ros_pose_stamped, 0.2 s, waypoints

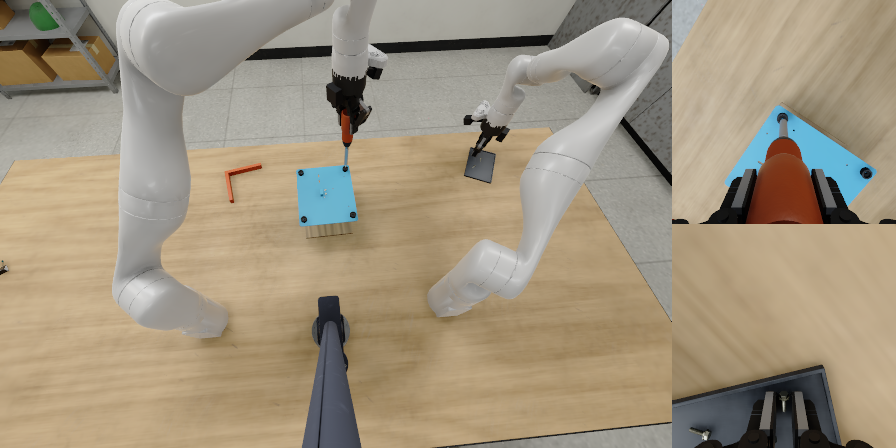R 588 -595 28, 0 0 -100, 75 -66 0, 11. L 467 -84 307, 1 -1 -100, -81 -59 0, 37. Camera -96 -5 807, 47 -4 -88, -8 -100 0
right_pose: {position: {x: 0.5883, y: -0.5947, z: 0.0283}, orientation: {x: -0.911, y: -0.413, z: 0.000, w: 0.001}}
right_gripper: {position: 0.0106}
left_pose: {position: {x: 0.4672, y: -0.0837, z: 0.3068}, orientation: {x: 0.891, y: -0.455, z: 0.008, w: 0.004}}
left_gripper: {position: 0.0367}

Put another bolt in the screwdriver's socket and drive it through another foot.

right_pose: {position: {x: 0.5886, y: -0.5944, z: 0.0284}, orientation: {x: -0.911, y: -0.413, z: 0.001, w: 0.001}}
left_pose: {position: {x: 0.4672, y: -0.0838, z: 0.3078}, orientation: {x: 0.891, y: -0.455, z: 0.008, w: 0.004}}
left_gripper: {position: 0.0004}
